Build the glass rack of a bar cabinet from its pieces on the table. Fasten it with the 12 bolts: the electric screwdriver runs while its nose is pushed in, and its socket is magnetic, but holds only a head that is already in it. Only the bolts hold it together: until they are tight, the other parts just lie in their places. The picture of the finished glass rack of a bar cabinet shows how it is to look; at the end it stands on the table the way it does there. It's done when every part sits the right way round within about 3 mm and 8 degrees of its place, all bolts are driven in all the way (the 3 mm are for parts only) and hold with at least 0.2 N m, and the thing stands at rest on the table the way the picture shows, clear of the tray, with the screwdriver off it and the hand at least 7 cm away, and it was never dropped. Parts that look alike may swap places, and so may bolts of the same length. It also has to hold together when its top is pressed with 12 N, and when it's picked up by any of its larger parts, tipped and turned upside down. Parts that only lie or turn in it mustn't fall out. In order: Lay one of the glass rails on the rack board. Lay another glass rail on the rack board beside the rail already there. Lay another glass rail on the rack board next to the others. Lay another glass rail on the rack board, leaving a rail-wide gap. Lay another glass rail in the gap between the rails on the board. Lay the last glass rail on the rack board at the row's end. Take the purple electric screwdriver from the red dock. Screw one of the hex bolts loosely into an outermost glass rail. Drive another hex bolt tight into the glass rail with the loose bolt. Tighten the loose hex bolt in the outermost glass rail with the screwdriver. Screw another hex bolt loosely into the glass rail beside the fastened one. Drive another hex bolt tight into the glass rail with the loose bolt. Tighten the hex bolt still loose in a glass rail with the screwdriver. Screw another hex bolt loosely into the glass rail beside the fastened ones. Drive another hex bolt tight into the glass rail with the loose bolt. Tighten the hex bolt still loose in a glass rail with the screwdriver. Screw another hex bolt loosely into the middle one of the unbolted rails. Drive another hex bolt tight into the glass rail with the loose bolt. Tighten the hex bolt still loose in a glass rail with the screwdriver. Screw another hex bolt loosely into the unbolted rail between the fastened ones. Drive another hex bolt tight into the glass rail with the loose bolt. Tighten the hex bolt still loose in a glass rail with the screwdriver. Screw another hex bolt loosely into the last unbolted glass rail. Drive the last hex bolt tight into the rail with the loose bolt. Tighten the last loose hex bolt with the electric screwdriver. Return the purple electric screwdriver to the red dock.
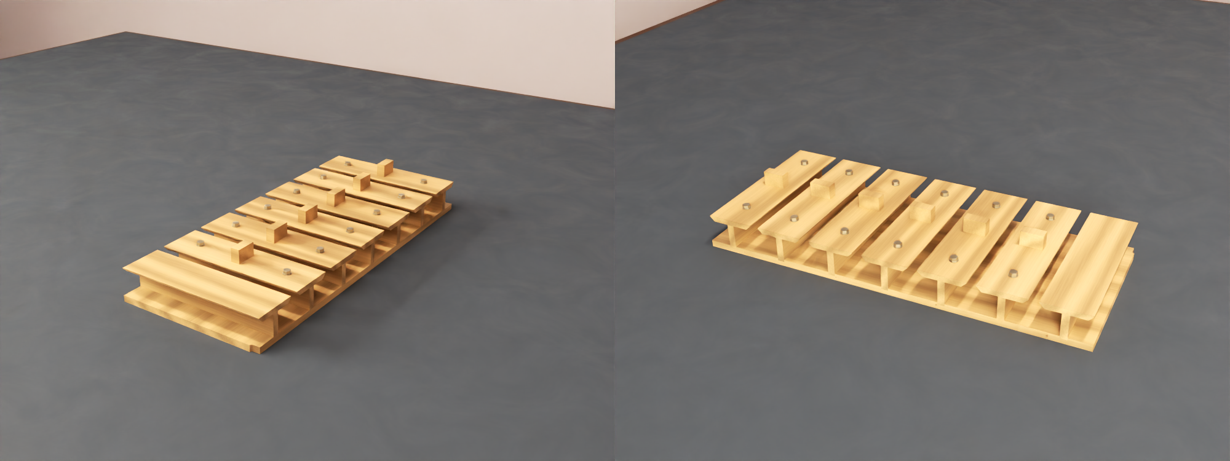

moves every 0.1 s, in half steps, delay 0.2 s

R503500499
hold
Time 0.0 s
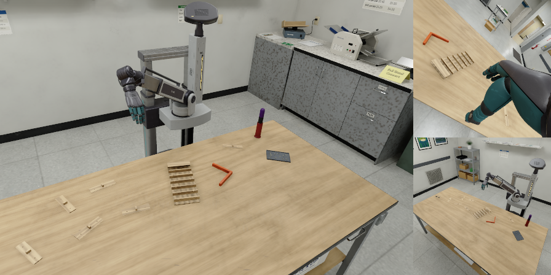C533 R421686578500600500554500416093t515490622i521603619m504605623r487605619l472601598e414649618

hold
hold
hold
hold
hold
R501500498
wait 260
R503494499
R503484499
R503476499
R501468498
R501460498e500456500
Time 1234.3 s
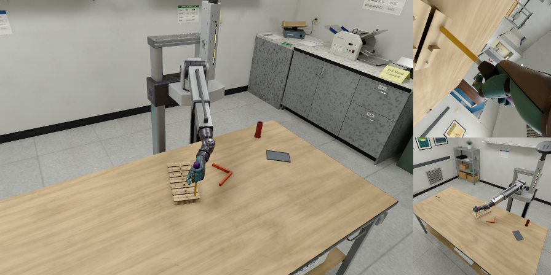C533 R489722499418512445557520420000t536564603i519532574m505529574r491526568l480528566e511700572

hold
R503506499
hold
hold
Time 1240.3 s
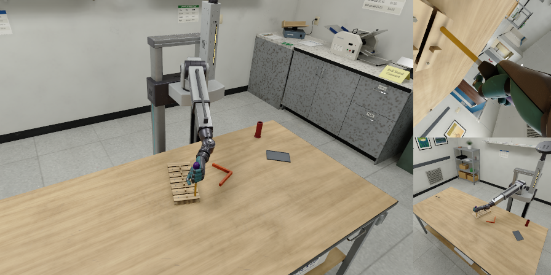C533 R489723499418512445557520420000t536564603i519532573m505529574r492526568l480528566e511700572

hold
hold
hold
Rl502501486
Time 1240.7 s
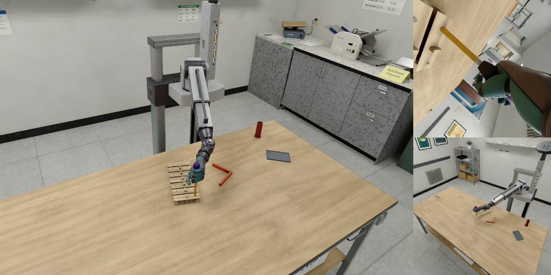C533 R489723499418512445557520420000t536564603i519532573m505529574r492526568l480528566e511700572

hold
R507500499498500506500
R513492499500500511500
R523492492503500519500
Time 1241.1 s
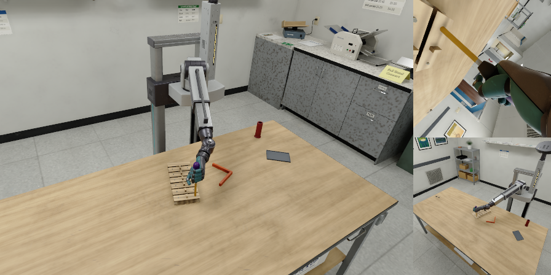C533 R489723499417512445556520420000t536564603i519532573m505529574r492526568l479528566e512700572

R531496487509498525500
R537498483512498529500i502499495
R538500481513498531500
R538504481514496530500l503501485
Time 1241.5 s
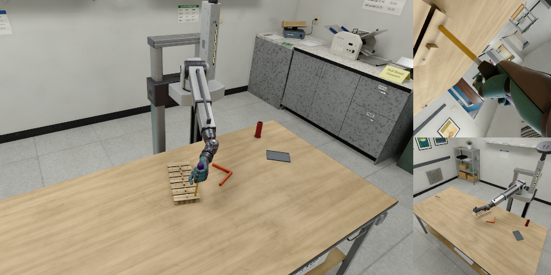C533 R495720498417502444553532422000t536564603i519532573m505529574r492526568l480528566e518700569

R536506482515496528500
R530506486512496522500
R520504489508496516500i501499495
R511500494505498509500
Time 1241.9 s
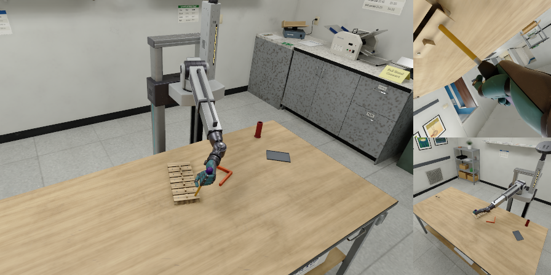C533 R503721494419490442546550427000t536564603i519531574m505529574r492526568l480528566e526702565

R505496498
R501488498r500499494
R500482500500500500500
R500486500i500499495
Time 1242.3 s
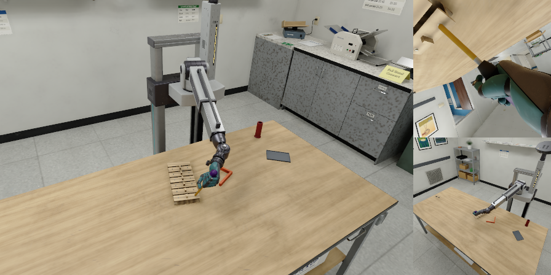C533 R505720493421487441544555429000t536564603i519531574m505529574r492526568l480528566e528701564

Rl502501486
hold
hold
Rt498502499
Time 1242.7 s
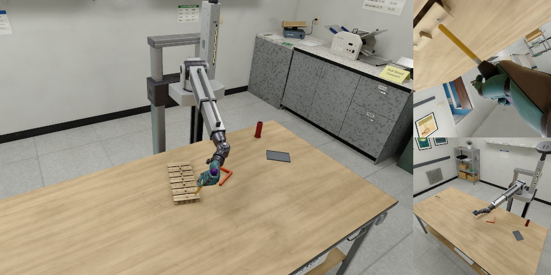C533 R505718493421486441544555429000t535565602i519532573m505529574r492526568l480528566e528700564

Rr500500495
Rt497502498
hold
Rt497502498
Rt498502499
hold
Ri501498495
Rt498502500
hold
Rt497503499
Ri502499495
Rt498503499r499501494
Rt499502499
Rt500501499
Rl502501486
hold
Rr500500495
Rt498501500
hold
hold
Ri501500495
hold
Ri500500495
Rr501500495
hold
hold
Rt498502499i501499495
hold
Rt497502499
Rr500500494
Rt497502499
Rt497503499
Rr499500494
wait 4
Rr500499494
hold
hold
Rt497503498
hold
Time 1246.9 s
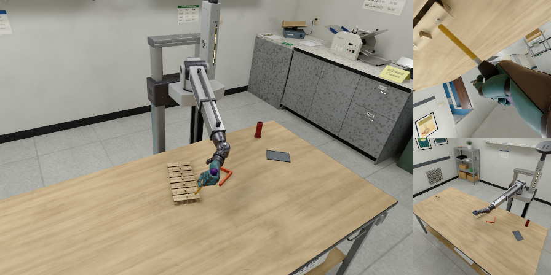C533 R505718493421486441544555429000t534565602i519531574m505529574r492526568l480528566e528700564

hold
hold
Rt497503499r500500495
hold
hold
hold
Ri502498495
hold
hold
hold
hold
hold
hold
hold
Rr500501495
hold
Rt498503498
Rt499501499l502501485
hold
Rt499500500
Rt499501500
Ri501499495r500500494
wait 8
Ri500500495
hold
hold
hold
Rr500499494
Rt498502499
hold
Rt497502499
Rt497503499
Rr500500495
hold
Ri501499495l503501485
hold
hold
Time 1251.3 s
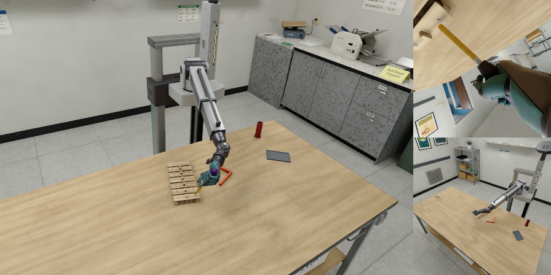C533 R505718493421486441544555429000t535564602i519531574m505529574r492526568l480528566e528700564

Rt497503498i502499496
hold
Rl502501486
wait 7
Rl502501486
hold
Ri502498495
hold
hold
hold
Rr500501495
Rt499501500
Ri501499495
Rt500501500
hold
hold
Rt498501499
R494488500501500498500
R485470500498500495500r500500494
R462470502495500487500
R435482501490500476500
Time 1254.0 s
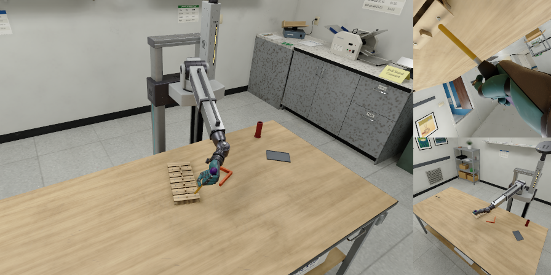C533 R503715493420487441544554428000t536564602i519531574m505529574r492526568l480528566e526697564

R414492503486500470500
R407496505487502469500
R407498505487502469500
R410496504489502469500
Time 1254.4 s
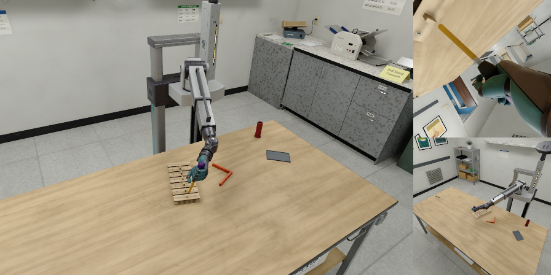C533 R486713493418498442553537424000t536564602i519531574m505529574r492526568l480528566e510694566

R427508504491502475500r499499495
R454526502494502482500
R478530500
R493524497499500497500i500499495
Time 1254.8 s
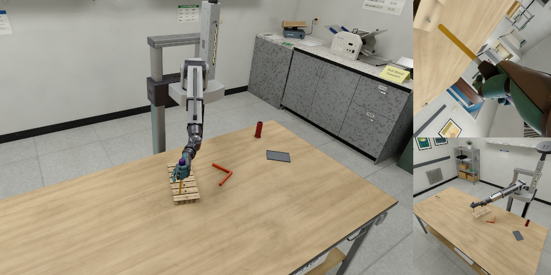C533 R470716494418509443558521421000t536564602i519531574m505529574r491526568l480528566e495695568

R499514497t498502500
R502506501
Rt497502499
Rt497503499
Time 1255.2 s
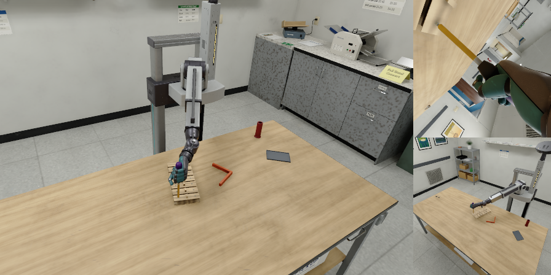C533 R469720494419510443558520421000t536564603i519531573m505529574r491526568l480528566e494699568

Rr500500494
Ri501499495
Rt498503498
hold
Rr501500495
Rt497503498
Ri502499495
hold
Rt498503499
hold
Rr500500495
hold
Rt497504498r499500495
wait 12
Rt497504497
hold
hold
Rr500501494
hold
Rt497503499
hold
hold
hold
Rt498503499
hold
hold
Rt498503498
Rr501500495
hold
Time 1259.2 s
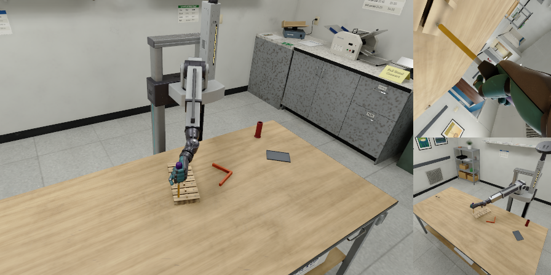C533 R469720494418510443558520421000t536565601i519531574m505529574r492526568l480528566e494699568

hold
Rt498503498r500500495
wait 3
Rt499503499
R500500500r499499495
R498502499
hold
R500502500t498503498
R500502500
R500502500
R500502500
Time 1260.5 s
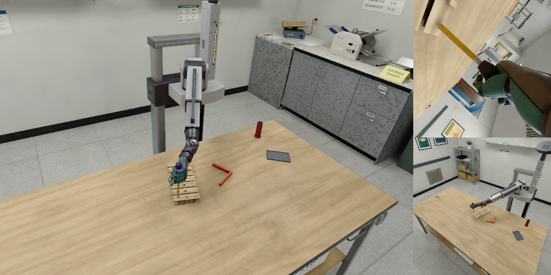C533 R469720494418510443558520421000t536565602i519531574m505529574r491526568l480528566e493699568

R500504500t498502499i501500495
Rt498500500
Rr500500495
hold
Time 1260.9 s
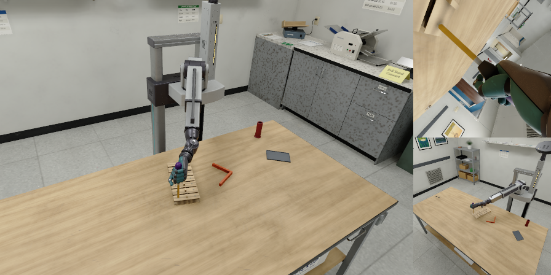C533 R469720494419510443558520421000t536565601i519532574m505529574r491526568l480528566e493699568

Rt498501500i500499495
hold
Rr501500495
Rt498502500
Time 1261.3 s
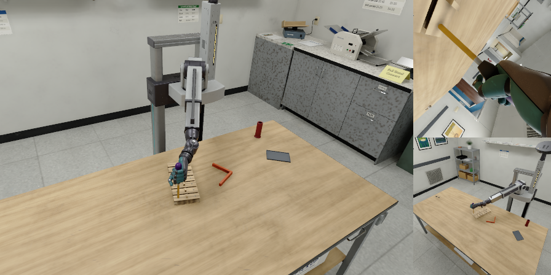C533 R469721494419510443558520421000t536564602i519532573m505529574r491526568l480528566e493700568

Rt497502500
hold
Rt497502499
Ri501499495r500500495
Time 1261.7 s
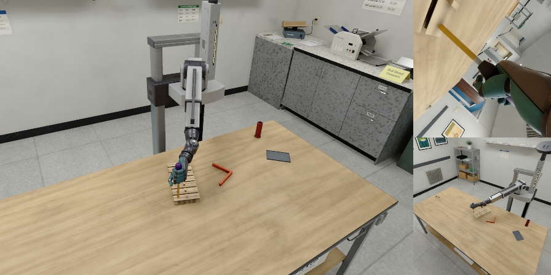C533 R469721494418510443558520421000t535564603i519532573m505529574r492526568l480528566e493700568

Rt498503498
Rr499500495
hold
hold
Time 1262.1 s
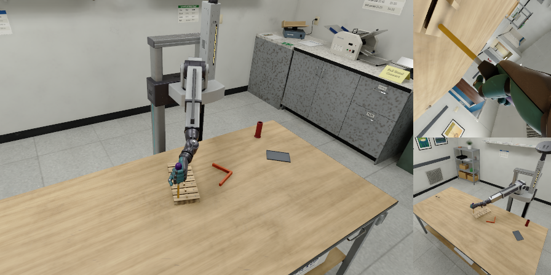C533 R469721494419510443558520421000t535565602i519532573m505529574r492526568l480528566e493700568

Ri502498496
Rt497503498
hold
hold
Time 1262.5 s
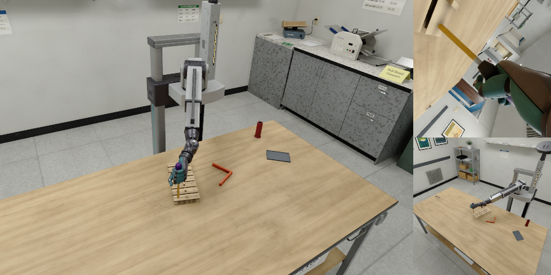C533 R469721494419510443558520421000t535565602i519531574m505529574r491526568l480528566e493700568

hold
hold
hold
hold
